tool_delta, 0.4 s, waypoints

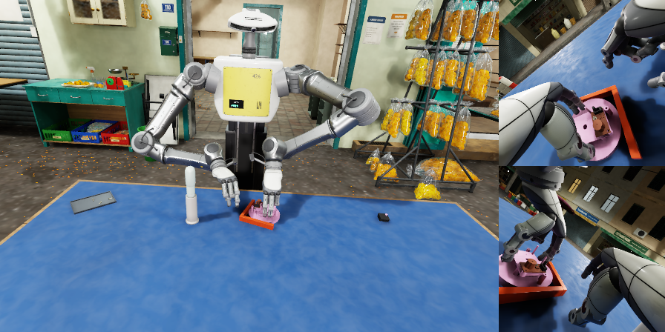R -34 570 869, 20 87 -46, 34 -50 -79, 43, tips 12 10 134, 16 92 136, 7 47 80, -11 44 71. L 96 593 885, 0 100 1, 2 -1 100, 67, tips 12 -9 134, 26 -93 136, 7 -93 135, -11 -43 71. Base. Camera 628, 2 43 90, 100 -5 0

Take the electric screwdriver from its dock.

R500500500501500501501t500500500i500501500m500500500r500500500 L500500494500500500501t500500501i500500500m500501500r500500500 B500500500
